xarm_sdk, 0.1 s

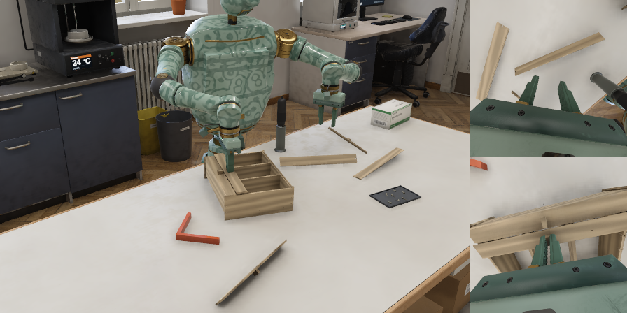R 609 -198 109, 0 1 -100, -100 8 0, 7. L 471 251 167, 0 -1 -100, -77 -64 0, 40. Base. Camera 2042 -697 834, -86 31 -41, 34 94 0
right.set_servo_cartesian([608.7, -197.6, 109.1, -180.0, 0.3, -94.6])
right.set_gripper_position(53)
left.set_servo_cartesian([471.2, 250.9, 166.7, 179.9, -0.4, -50.0])
left.set_gripper_position(306)
base.move(0.0, 0.0, 0.0)

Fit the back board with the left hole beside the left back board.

right.set_servo_cartesian([608.6, -196.8, 106.5, -180.0, 0.3, -94.6])
right.set_gripper_position(0)
left.set_servo_cartesian([471.2, 250.9, 166.8, 179.8, -0.4, -50.1])
